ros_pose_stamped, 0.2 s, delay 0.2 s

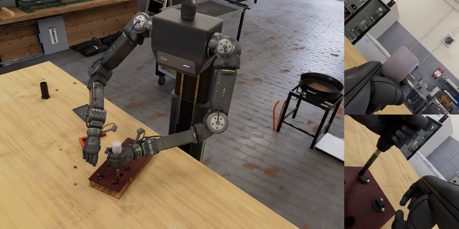R 577 -97 848, 23 13 -97, 84 48 26, 2, tips 14 28 91, 15 50 92, 5 36 62, -9 34 56, -18 33 50. L 596 -32 958, 50 -86 7, -85 -51 -12, 0, tips 29 -53 86, 17 -30 59, 5 -29 59, -7 -25 55, -18 -25 53. Base. Camera 1280 594 1787, -73 -37 -57, -50 86 8
right_pose: {position: {x: 0.5767, y: -0.0969, z: 0.8477}, orientation: {x: 0.495, y: 0.859, z: 0.112, w: 0.067}}
right_gripper: {position: 0.0025}
right_thumb: {thumb_x: 0.0141, thumb_y: 0.0282, thumb_z: 0.0906}
right_index: {index_x: 0.0151, index_y: 0.0505, index_z: 0.0920}
right_middle: {middle_x: 0.0051, middle_y: 0.0362, middle_z: 0.0618}
right_ring: {ring_x: -0.0087, ring_y: 0.0336, ring_z: 0.0555}
right_little: {little_x: -0.0182, little_y: 0.0330, little_z: 0.0501}
left_pose: {position: {x: 0.5963, y: -0.0316, z: 0.9575}, orientation: {x: 0.569, y: -0.374, z: 0.655, w: 0.327}}
left_gripper: {position: 0.0000}
left_thumb: {thumb_x: 0.0293, thumb_y: -0.0529, thumb_z: 0.0862}
left_index: {index_x: 0.0165, index_y: -0.0302, index_z: 0.0588}
left_middle: {middle_x: 0.0047, middle_y: -0.0289, middle_z: 0.0587}
left_ring: {ring_x: -0.0074, ring_y: -0.0255, ring_z: 0.0555}
left_little: {little_x: -0.0178, little_y: -0.0246, little_z: 0.0534}
base: {forward: 0.0000, left: 0.0000, turn_left: 0.000}

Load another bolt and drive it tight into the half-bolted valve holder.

right_pose: {position: {x: 0.5766, y: -0.0969, z: 0.8477}, orientation: {x: 0.496, y: 0.859, z: 0.112, w: 0.067}}
right_thumb: {thumb_x: 0.0139, thumb_y: 0.0286, thumb_z: 0.0908}
right_index: {index_x: 0.0152, index_y: 0.0500, index_z: 0.0916}
right_middle: {middle_x: 0.0050, middle_y: 0.0355, middle_z: 0.0611}
right_ring: {ring_x: -0.0087, ring_y: 0.0335, ring_z: 0.0555}
right_little: {little_x: -0.0180, little_y: 0.0326, little_z: 0.0498}
left_pose: {position: {x: 0.5964, y: -0.0330, z: 0.9523}, orientation: {x: 0.570, y: -0.375, z: 0.654, w: 0.327}}
left_thumb: {thumb_x: 0.0284, thumb_y: -0.0545, thumb_z: 0.0853}
left_index: {index_x: 0.0177, index_y: -0.0402, index_z: 0.0477}
left_middle: {middle_x: 0.0046, middle_y: -0.0379, middle_z: 0.0487}
left_ring: {ring_x: -0.0090, ring_y: -0.0345, ring_z: 0.0435}
left_little: {little_x: -0.0179, little_y: -0.0335, little_z: 0.0383}
base: {forward: 0.0000, left: 0.0002, turn_left: 0.000}
